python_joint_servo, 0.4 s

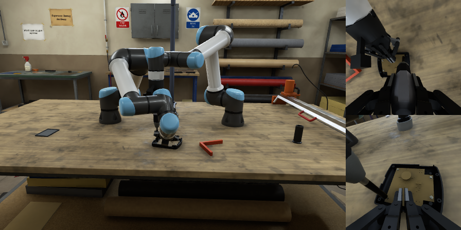R joints 25 51 64 61 76 25, 480 -8 810, -81 -11 -57, 1 98 -20, 3. L joints 38 18 90 109 91 23, 462 -55 961, 1 0 -100, -26 -97 -1, 31. Camera 1589 66 1260, -96 -3 -28, -4 100 1
right.servo_j([0.445, 0.885, 1.120, 1.069, 1.331, 0.429])
right.gripper.move(0.003)
left.servo_j([0.657, 0.322, 1.577, 1.908, 1.583, 0.394])
left.gripper.move(0.031)

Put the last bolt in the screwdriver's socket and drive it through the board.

right.gripper.move(0.007)
left.servo_j([0.656, 0.323, 1.580, 1.913, 1.582, 0.394])
left.gripper.move(0.022)
